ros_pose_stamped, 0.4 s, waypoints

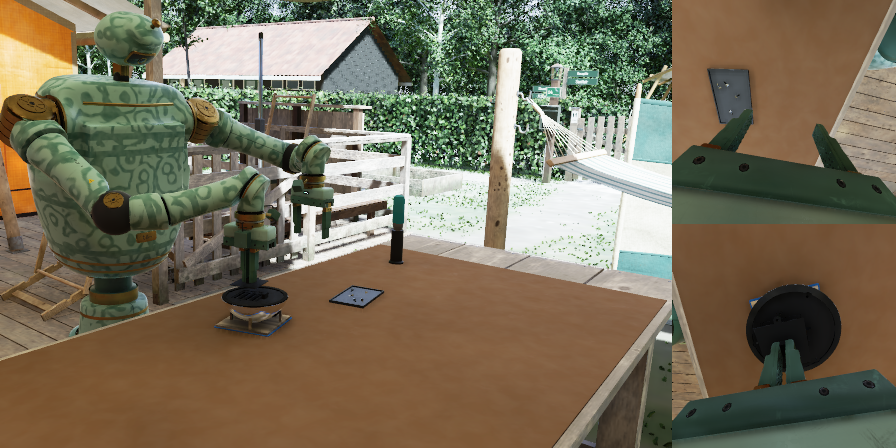R 465 50 109, 0 0 -100, 96 30 -1, 7. L 422 324 166, 0 0 -100, -100 0 0, 84. Base. Camera 1446 -935 522, -59 78 -20, 80 60 3
right_pose: {position: {x: 0.4654, y: 0.0498, z: 0.1091}, orientation: {x: -0.594, y: -0.805, z: 0.003, w: 0.001}}
right_gripper: {position: 0.0066}
left_pose: {position: {x: 0.4220, y: 0.3239, z: 0.1663}, orientation: {x: 0.708, y: -0.706, z: 0.000, w: 0.001}}
left_gripper: {position: 0.0844}
base: {forward: 0.0000, left: 0.0000, turn_left: 0.000}

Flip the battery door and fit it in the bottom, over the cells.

right_pose: {position: {x: 0.4661, y: 0.0505, z: 0.1063}, orientation: {x: -0.594, y: -0.805, z: 0.001, w: 0.001}}
right_gripper: {position: 0.0000}
left_pose: {position: {x: 0.4220, y: 0.3238, z: 0.1664}, orientation: {x: 0.708, y: -0.706, z: 0.000, w: 0.001}}
base: {forward: 0.0000, left: -0.0001, turn_left: 0.000}
